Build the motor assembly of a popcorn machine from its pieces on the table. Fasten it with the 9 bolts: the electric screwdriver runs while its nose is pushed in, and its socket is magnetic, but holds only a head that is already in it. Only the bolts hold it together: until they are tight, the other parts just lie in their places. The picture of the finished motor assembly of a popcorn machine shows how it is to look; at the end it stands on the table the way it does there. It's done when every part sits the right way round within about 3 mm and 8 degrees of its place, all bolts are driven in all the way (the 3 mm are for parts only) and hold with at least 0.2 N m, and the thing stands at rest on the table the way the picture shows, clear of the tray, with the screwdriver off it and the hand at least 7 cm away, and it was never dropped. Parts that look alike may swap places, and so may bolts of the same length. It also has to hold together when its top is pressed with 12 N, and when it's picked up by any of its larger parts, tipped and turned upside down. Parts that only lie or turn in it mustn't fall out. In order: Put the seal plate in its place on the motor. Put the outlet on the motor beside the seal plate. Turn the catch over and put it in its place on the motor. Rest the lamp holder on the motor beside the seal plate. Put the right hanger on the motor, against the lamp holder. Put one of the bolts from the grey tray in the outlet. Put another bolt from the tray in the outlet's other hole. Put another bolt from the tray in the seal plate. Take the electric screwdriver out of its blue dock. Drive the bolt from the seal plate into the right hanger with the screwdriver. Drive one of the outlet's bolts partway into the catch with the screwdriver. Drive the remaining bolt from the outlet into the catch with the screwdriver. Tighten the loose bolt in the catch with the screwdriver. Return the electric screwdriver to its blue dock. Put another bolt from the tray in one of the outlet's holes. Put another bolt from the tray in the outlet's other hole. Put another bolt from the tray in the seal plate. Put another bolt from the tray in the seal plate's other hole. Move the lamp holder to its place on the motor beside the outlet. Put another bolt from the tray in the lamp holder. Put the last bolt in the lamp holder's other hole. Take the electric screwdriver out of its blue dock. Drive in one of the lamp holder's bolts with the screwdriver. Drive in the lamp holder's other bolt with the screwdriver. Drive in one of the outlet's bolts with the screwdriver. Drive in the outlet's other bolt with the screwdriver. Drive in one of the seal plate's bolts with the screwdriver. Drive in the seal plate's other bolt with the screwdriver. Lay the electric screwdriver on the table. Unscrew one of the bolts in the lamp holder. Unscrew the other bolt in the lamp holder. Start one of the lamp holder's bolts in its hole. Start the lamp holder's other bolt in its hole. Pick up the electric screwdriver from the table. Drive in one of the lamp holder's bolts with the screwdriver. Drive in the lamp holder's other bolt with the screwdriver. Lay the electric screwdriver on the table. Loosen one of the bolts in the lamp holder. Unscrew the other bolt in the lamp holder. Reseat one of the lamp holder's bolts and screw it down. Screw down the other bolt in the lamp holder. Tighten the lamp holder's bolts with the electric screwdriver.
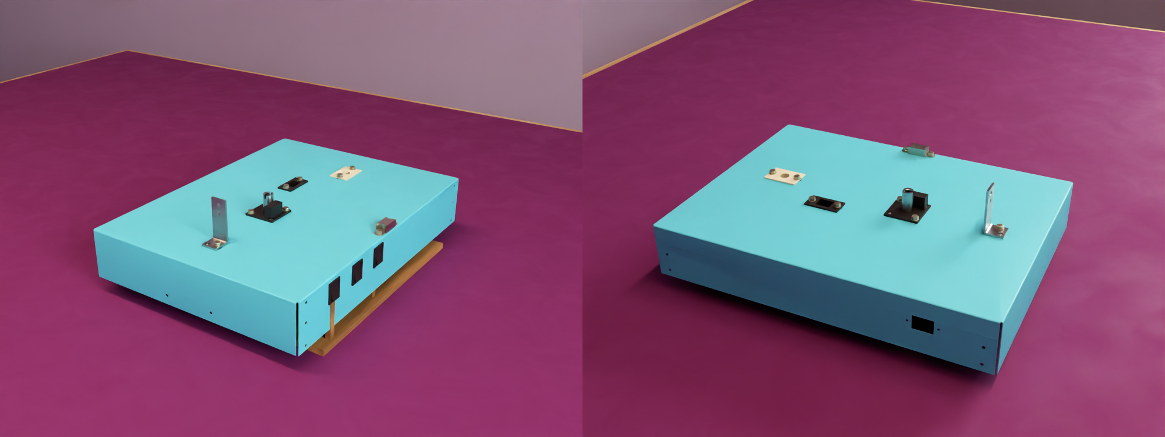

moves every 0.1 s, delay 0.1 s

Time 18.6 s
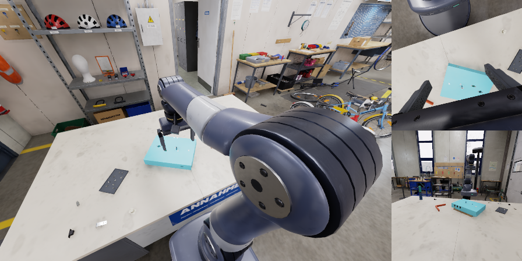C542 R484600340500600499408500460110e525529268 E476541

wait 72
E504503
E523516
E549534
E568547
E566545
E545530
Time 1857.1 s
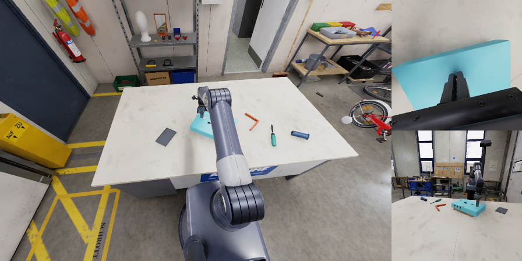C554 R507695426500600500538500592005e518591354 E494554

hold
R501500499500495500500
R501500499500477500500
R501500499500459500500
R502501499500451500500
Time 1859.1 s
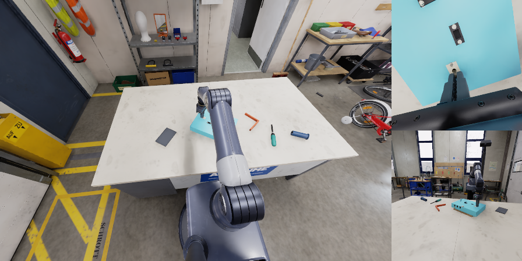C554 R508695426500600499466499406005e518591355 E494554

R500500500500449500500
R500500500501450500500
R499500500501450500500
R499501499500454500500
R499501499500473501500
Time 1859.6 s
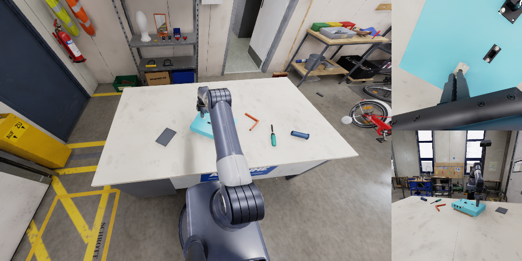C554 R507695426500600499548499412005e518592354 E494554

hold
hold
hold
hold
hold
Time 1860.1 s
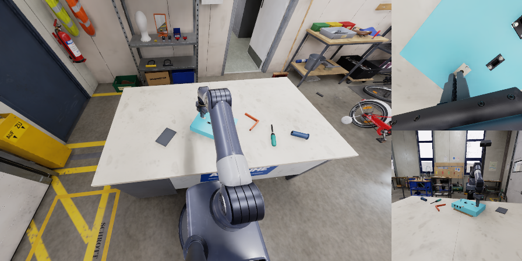C554 R507695426500600499561499421005e518592354 E494554

R499501499500500500515
R499501499500500500507
hold
hold
R501498500500502500500
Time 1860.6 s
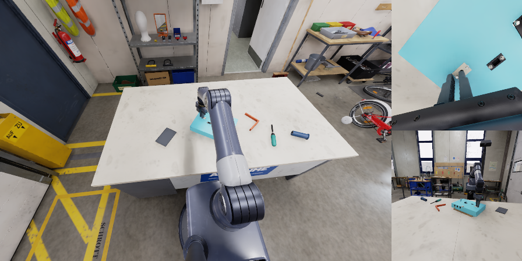C554 R507695426500600499561499421012e518592354 E494554

R501498500500519500500
R501498500501538500500
R501498499501547500500
R500499499500549500500
R500499499500549500500
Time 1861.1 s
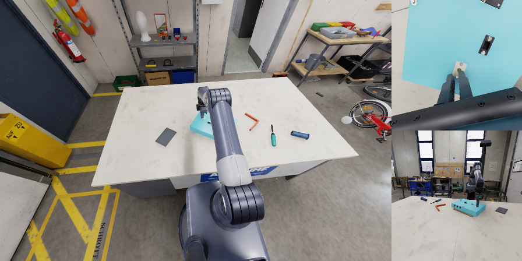C554 R507695426500600499498499400012e518591354 E494554

R500499499500550500500
R501499499500550500500
R501500499500550500500
R500500499500550500500
R500500499500550501500
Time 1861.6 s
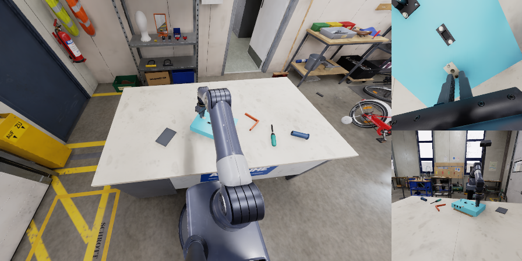C554 R507695426500600499418500443012e518592354 E494554

R501499499500550500500
R501498499500550500500
R500499500501550500500
R501499500501551500500
R500499499500549500500
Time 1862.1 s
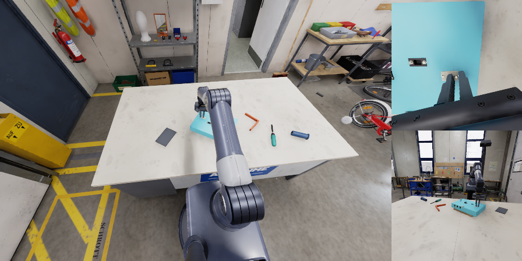C554 R507695426500600500403500526012e518592354 E494554

R500499499500550500500
R500500499500550500500
R501499499500549500500
R501499499500549500500
R501499499501550500500
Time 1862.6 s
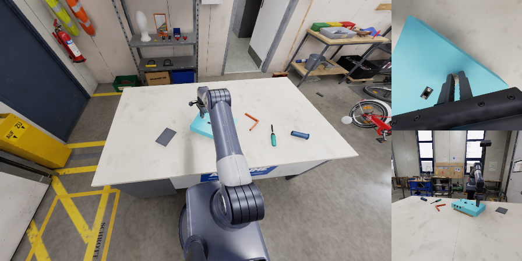C554 R507695426501600499474501597012e518592354 E494554

R501500499501550500500
R501499499500548500500
R501499499500531501500
hold
hold
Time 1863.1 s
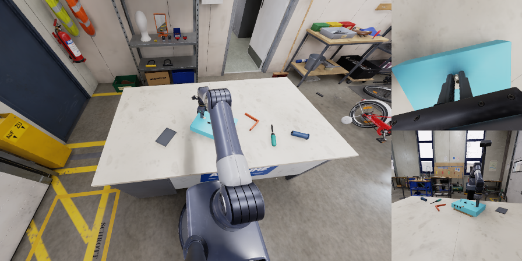C554 R507695426500600499538501592012e518592354 E494554

hold
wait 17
R500500499500500500488
hold
hold
hold
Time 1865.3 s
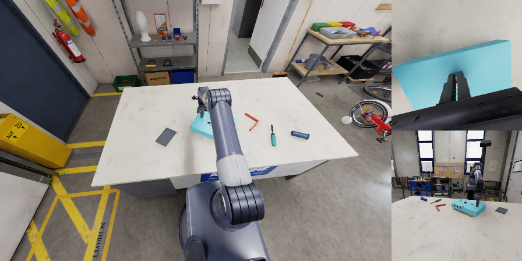C554 R507695426500600499538501593006e518592354 E494554

hold
hold
hold
hold
hold
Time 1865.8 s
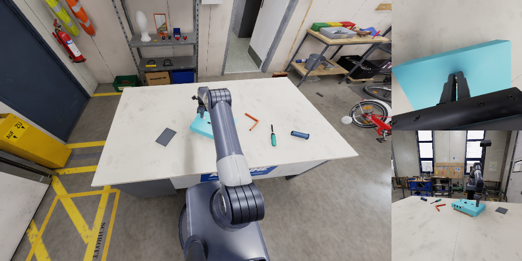C554 R507695426500600499538501593006e518592354 E494554

hold
hold
hold
R501499499500485500500
R501499499500465500500
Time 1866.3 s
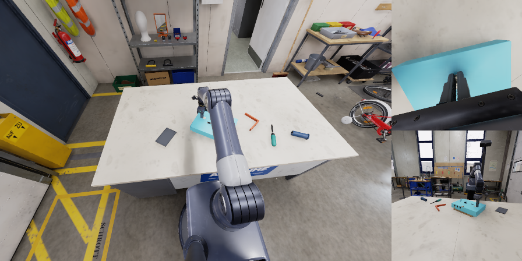C554 R507695426500600499535501594006e518592354 E494554

R501499499500454500500
R501499500500451500500
R500499500500450500500
R500499500500450500500
R500500500501450500500
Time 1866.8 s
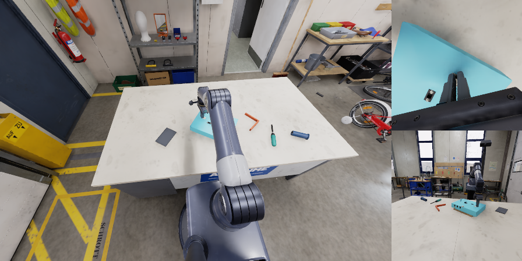C554 R507695426500600499458501591006e518592354 E494554

R500500499501450501500
R500500500500450501500
R501500500500450500500
R501499500500450500500
R501499500500450500500
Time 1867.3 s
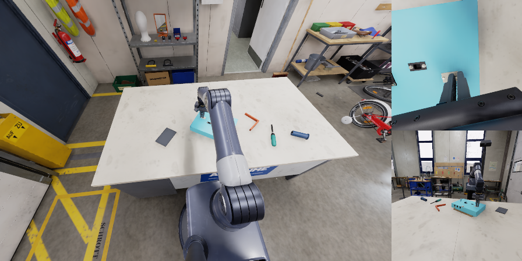C554 R507695426500600500402500518006e518592354 E494554

R501499500500450500500
R501499499500451500500
R501499499500450500500
R501500499500450500500
R501500500500450500500
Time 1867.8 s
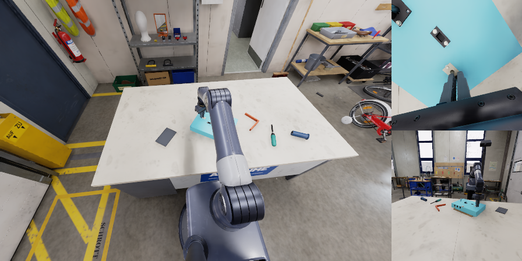C554 R508695426500600499428499431006e518591354 E494554

R501500500500450500500
R501500500500449500500
R500500500501451500500
R500500500501450500500
R500499500500450500500
